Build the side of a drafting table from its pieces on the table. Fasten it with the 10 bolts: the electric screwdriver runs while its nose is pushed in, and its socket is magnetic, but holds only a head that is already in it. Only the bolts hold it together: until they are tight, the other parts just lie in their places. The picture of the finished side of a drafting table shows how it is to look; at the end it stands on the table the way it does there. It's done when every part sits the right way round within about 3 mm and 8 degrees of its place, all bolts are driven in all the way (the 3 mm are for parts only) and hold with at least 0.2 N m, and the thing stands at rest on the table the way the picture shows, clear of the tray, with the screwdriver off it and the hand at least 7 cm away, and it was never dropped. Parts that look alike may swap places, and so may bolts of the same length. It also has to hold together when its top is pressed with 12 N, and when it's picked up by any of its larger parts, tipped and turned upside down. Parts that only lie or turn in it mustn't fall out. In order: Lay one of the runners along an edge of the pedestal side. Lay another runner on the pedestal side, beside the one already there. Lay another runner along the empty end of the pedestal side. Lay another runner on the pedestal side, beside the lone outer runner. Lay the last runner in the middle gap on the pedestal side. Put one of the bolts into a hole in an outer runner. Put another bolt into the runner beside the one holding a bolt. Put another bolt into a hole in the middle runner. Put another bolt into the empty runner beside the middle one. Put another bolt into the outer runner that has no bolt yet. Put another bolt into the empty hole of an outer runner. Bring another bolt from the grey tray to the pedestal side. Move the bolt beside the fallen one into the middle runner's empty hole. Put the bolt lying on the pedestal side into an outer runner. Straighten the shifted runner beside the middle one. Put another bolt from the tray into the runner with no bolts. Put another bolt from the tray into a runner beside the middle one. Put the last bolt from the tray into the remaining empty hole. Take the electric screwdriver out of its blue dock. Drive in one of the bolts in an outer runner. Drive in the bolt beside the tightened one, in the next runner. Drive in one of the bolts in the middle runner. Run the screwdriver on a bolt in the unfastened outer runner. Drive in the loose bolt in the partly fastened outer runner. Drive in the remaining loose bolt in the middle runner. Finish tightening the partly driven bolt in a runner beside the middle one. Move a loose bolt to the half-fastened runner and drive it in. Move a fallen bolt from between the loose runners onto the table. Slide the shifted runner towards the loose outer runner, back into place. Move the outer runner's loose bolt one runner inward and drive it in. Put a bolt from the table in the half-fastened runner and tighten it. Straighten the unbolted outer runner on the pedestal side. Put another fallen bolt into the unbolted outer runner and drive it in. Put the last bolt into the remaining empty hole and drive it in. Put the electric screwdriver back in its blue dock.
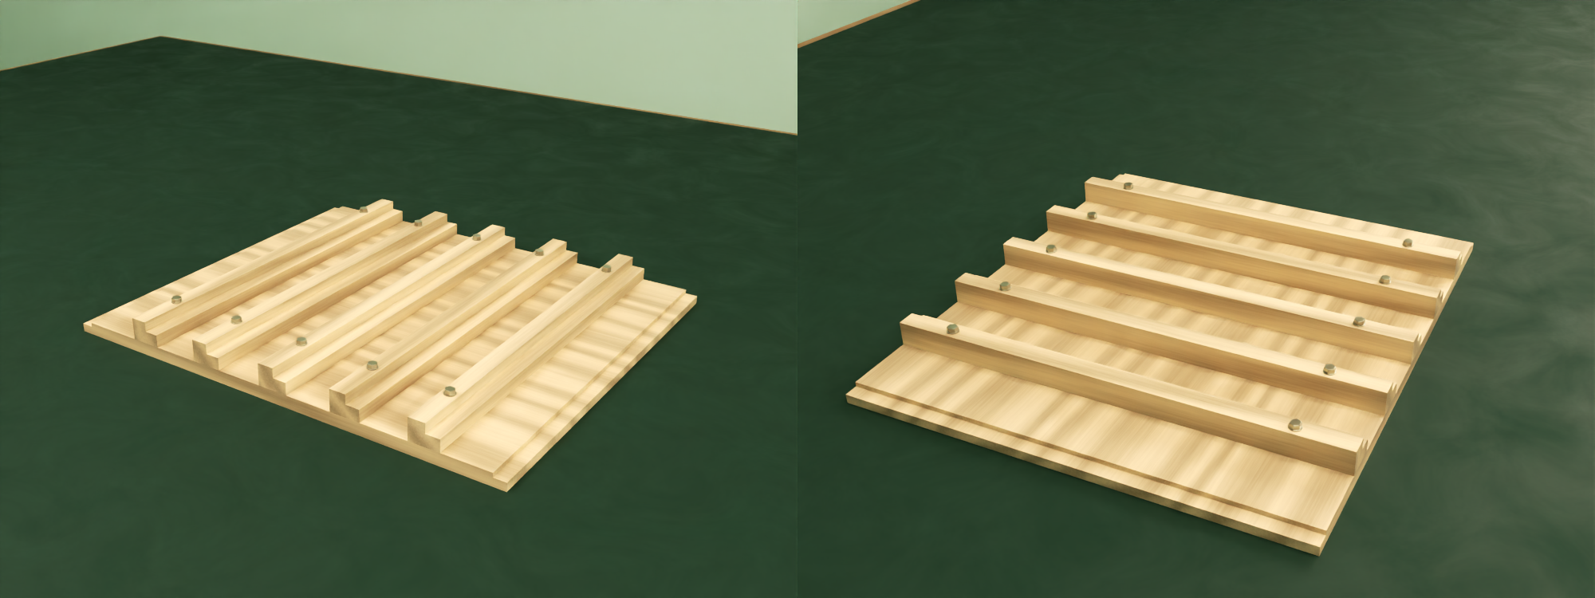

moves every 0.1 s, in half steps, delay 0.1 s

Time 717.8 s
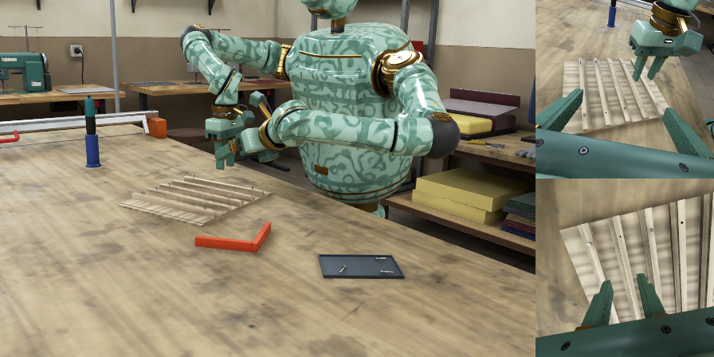C515 R474588598499600500449499414034e449508662 L486569560446545571581502559110e587549525

hold
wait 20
R499498503 L502500499498500501500
R494496506496502498500 L507500493494502502500
R488494511494504494507 L513504484489502502500
R479492519488506489500 L523508470481504503500
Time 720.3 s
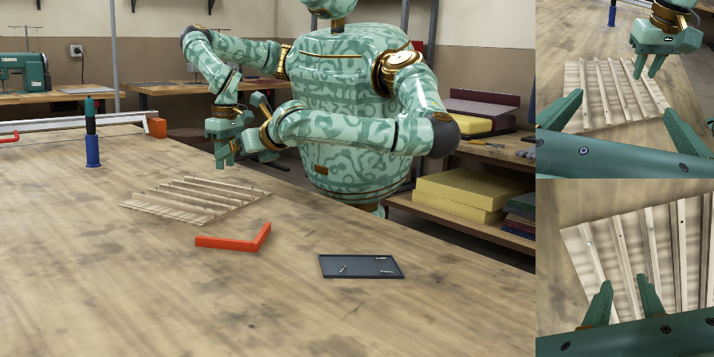C515 R473588598500600499448499415034e448508663 L487569559447546571581503559110e587549525

R471490529483506485520 L533512456471508503500
R464486536479508483500 L545512441462510504500
R461484538477510480528 L551514429456512506487
R459484540477512480500 L557514423453514505500
R456484539477512480518 L555514427456514503465
